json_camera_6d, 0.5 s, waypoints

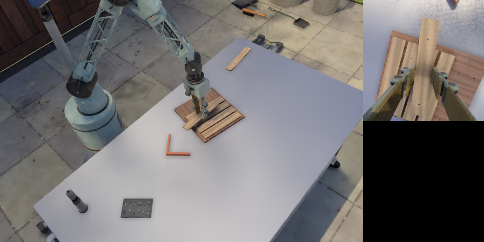R 109 -50 1723, 16 67 72, -67 -46 58, 41. Base. Camera 1404, -10 -62 -78
{"arm": {"position": [0.109, -0.050, 1.723], "rotation": [-0.722, 0.577, -0.383, -0.674, -0.461, 0.577], "gripper": 0.041}, "base": [0.000, 0.000, 0.000]}

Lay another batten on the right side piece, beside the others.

{"arm": {"position": [0.106, -0.133, 1.796], "rotation": [-0.815, 0.502, -0.289, -0.558, -0.544, 0.627], "gripper": 0.025}, "base": [0.000, 0.000, 0.000]}
